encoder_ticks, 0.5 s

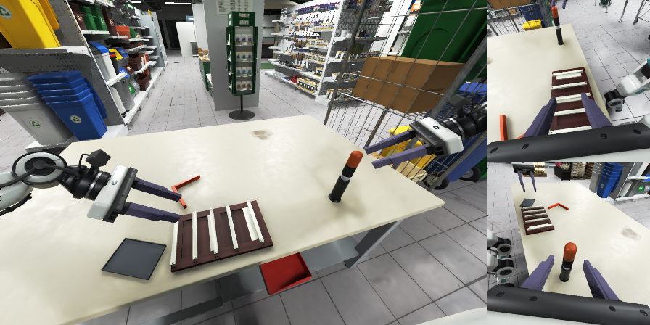R joints 51 82 -38 54 -53 94 -84, 454 -550 225, 40 64 -65, 85 -53 0, 70. L joints 76 51 -79 97 -60 61 -57, 474 82 165, -2 -74 -67, -100 3 0, 60. Torso joints 317. Base. Head -16 38. Camera 153 -24 539, 76 -22 -61, -27 -96 0
2632,2977,1614,2662,1450,3119,1097,70,2912,2633,1153,3156,1362,2737,1401,60,317,0,0,2048,1867,2480

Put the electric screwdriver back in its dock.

done
